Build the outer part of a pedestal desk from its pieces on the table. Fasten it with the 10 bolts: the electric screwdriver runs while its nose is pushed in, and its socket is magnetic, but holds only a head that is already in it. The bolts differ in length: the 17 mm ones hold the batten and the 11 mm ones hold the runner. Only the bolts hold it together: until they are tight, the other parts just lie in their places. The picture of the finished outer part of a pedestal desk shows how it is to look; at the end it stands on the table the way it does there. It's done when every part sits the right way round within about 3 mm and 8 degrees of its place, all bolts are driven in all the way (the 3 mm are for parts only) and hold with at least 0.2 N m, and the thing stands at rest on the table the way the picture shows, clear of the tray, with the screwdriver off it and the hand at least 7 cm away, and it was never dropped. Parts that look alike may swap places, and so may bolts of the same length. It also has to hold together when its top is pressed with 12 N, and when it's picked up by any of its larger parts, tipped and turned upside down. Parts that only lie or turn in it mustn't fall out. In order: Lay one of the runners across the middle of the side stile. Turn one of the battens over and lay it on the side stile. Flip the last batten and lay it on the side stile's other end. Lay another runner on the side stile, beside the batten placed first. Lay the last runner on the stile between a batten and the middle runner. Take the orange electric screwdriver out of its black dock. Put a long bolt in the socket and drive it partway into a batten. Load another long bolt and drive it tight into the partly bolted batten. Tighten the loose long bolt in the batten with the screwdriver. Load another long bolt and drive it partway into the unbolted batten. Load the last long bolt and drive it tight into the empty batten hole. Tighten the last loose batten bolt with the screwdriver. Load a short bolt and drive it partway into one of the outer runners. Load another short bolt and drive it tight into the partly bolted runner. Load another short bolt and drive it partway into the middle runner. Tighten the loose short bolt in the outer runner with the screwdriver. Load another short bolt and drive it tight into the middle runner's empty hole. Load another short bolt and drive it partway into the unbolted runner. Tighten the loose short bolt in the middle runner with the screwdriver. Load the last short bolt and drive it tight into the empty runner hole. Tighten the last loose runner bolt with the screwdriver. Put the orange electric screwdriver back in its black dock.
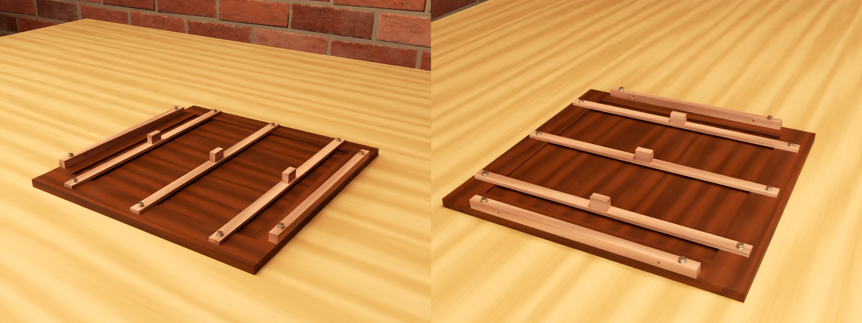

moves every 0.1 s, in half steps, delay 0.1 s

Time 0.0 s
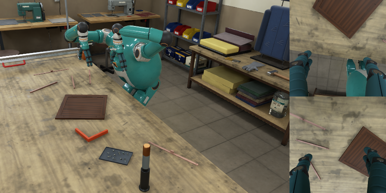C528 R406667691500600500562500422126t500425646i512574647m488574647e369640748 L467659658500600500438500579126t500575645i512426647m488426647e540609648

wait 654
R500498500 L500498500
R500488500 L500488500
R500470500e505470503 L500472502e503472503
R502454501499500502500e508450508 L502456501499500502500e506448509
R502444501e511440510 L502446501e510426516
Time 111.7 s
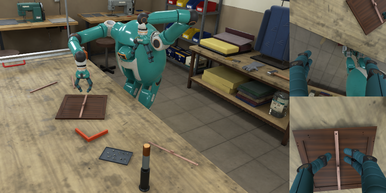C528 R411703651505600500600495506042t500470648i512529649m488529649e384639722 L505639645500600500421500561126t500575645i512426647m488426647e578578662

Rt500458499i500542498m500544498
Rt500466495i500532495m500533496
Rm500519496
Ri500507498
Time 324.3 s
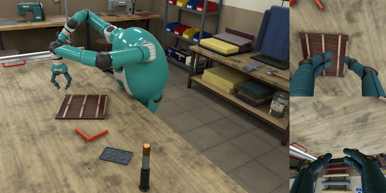C528 R349653702439577478534500406028t500477646i512522647m488522647e395607788 L390669605505600500400505494028t500523646i512478647m488478647e455617576

L504416501
L502442500e502462508
L502466500
L500484500
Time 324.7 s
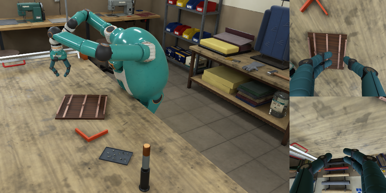C528 R349653702439577478534500406028t500477646i512522647m488522647e395607788 L390654605505600501400505494028t500523646i512478647m488478647e455610578

hold
hold
hold
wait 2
B500501501
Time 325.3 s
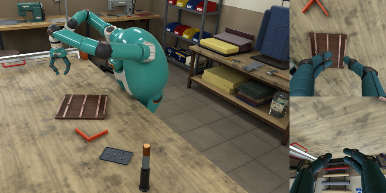C528 R349653702439577478534500406028t500477646i512522647m488522647e395607788 L390652605505600500400505494028t500523646i512478647m488478647e455609578

B500504503
B500509506
B501513510
B501518513
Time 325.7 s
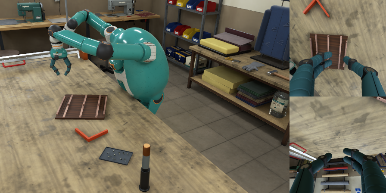C528 R350653698440577477535500406028t500477646i512522647m488522647e395607786 L392652602506600500400506493028t500523646i512478647m488478647e457609576

B501522516
B501525519
B502528522
B502531524
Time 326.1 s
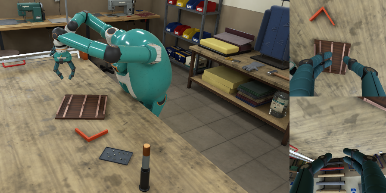C528 R355653679441577474541500409028t500477646i512522647m488522647e395607768 L404652585505600501401505487028t500523646i512478647m488478647e471609563

B501533525
B501535526
B501536527
L502500500 B502537528
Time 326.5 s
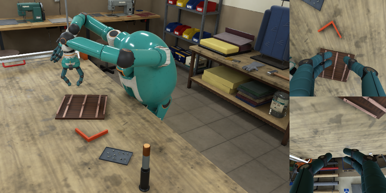C528 R365653654444577469548500412028t500477646i512522647m488522647e397607747 L421652565505600501402505479028t500523646i512478647m488478647e489609549

B502537528
B501537528
B501536527
B501534526
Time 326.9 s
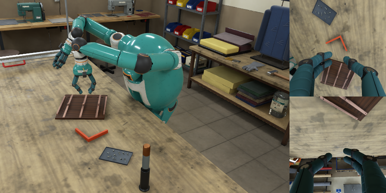C528 R377653629446577465555500417028t500477646i512522647m488522647e401607724 L440652545505600502405505471028t500523646i512478647m488478647e510609534

B502532524
B502529522
B501526520
B501523517
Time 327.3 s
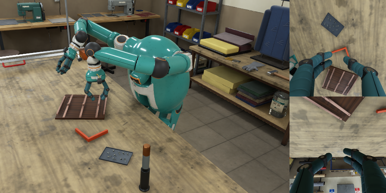C528 R388653609449577461561500421028t500477646i512522647m488522647e405607706 L457652530505600502407505464028t500523646i512478647m488478647e527609524

B501519514
B501515512
B500511509
B500506505
